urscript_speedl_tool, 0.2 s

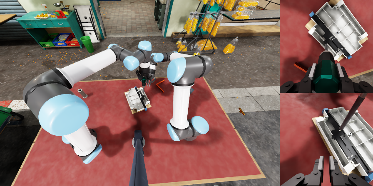R 92 743 615, -19 69 -70, -98 -18 9, 10. L 34 573 519, 1 100 -3, -94 2 34, 33. Camera 852, 0 83 56, 100 0 0

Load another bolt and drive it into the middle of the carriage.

speedl(in_tool([-0.042, 0.149, 0.005, 0.25, -0.25, -0.61]), a=5) # right
rq_move(225) # right
speedl(in_tool([0.030, 0.088, 0.095, -0.02, 0.00, 0.36]), a=5) # left
rq_move(254) # left
